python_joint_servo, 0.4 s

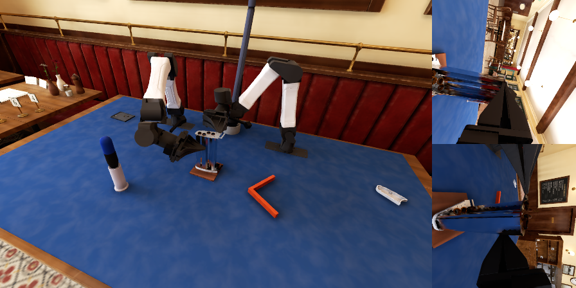R joints 21 27 95 30 23 29, 377 -4 135, -16 93 -35, -6 34 94, 0. L joints 76 11 137 -50 168 -82, 307 38 174, 100 4 -3, 3 0 100, 0. Camera 900 226 560, -77 -26 -58, -35 94 4
right.servo_j([0.360, 0.473, 1.661, 0.529, 0.399, 0.514])
right.gripper.move(0.000)
left.servo_j([1.326, 0.184, 2.399, -0.877, 2.933, -1.439])
left.gripper.move(0.000)

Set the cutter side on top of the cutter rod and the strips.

left.servo_j([1.326, 0.187, 2.402, -0.880, 2.929, -1.442])
left.gripper.move(0.014)
